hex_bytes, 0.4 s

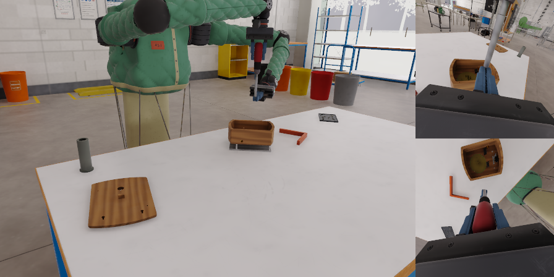R 217 116 1341, 0 100 0, -100 0 9, 35. L 221 298 1350, -43 17 -88, -90 -1 44, 1. Camera 477, 0 34 94, 100 -1 0

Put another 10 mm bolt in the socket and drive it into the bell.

800800800800800800FDE7FD7FF805800800800DC5
